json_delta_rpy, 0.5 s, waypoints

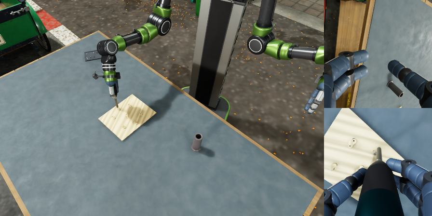R 595 -318 133, 2 1 -100, -87 -50 -2, 21, tips 0 -20 145, 12 19 146, -12 17 146. L 400 542 257, 54 -8 -84, 82 -15 55, 26, tips 0 22 146, 12 -21 147, -12 -21 147. Base. Camera 1194 251 992, -56 -28 -78, -44 90 0

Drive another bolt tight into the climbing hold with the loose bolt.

{"right": {"position": {"x": -0.8, "y": -0.4, "z": -0.7}, "rotation": {"roll": -0.1, "pitch": 0.1, "yaw": 0.0}, "grip": 0.05, "thumb": {"thumb_x": 0.0, "thumb_y": 20.8, "thumb_z": -8.1}, "index": {"index_x": 0.0, "index_y": -17.9, "index_z": -7.0}, "middle": {"middle_x": 0.0, "middle_y": -18.6, "middle_z": -8.8}}, "left": {"grip": 0.21, "thumb": {"thumb_x": 0.0, "thumb_y": 0.1, "thumb_z": 0.0}, "index": {"index_x": 0.0, "index_y": 0.7, "index_z": -0.1}, "middle": {"middle_x": 0.0, "middle_y": 0.0, "middle_z": -0.1}}, "base": {"forward": 0.0, "left": -0.1, "turn_left": 0.0}}
